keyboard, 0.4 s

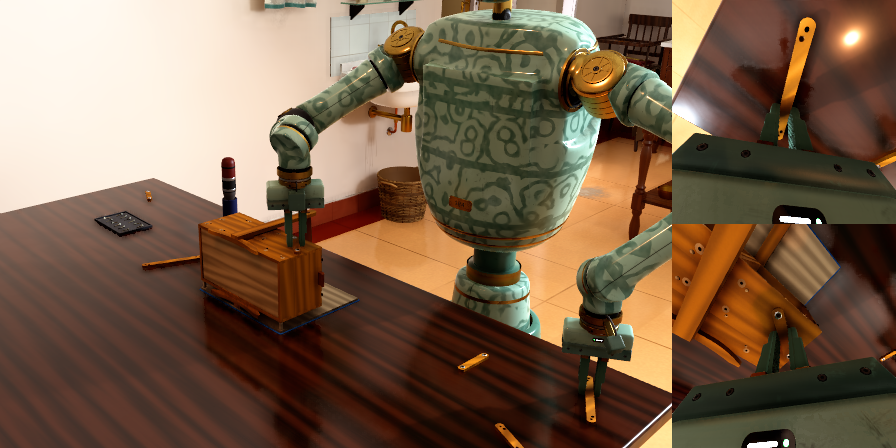R -75 586 1441, 1 100 0, 99 -1 14, 13. L 452 745 1160, 0 100 0, -96 0 26, 13. Base. Camera 757, 0 36 93, 100 -1 0

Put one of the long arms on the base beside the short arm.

R> r3 z15 L> x13
